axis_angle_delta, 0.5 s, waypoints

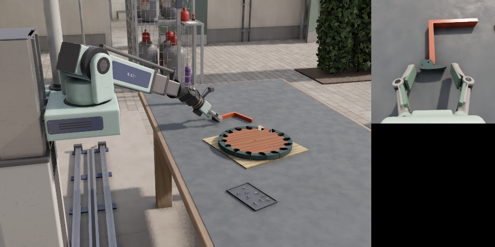R 634 424 24, 68 28 -68, 39 -92 2, 72. Base. Camera 83 -1375 728, 21 91 -37, 97 -22 -1

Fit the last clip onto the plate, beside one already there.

position: 0.0 0.4 3.0; rotation: -0.73 0.22 0.64 13.4
base: 0.0 0.0 0.0
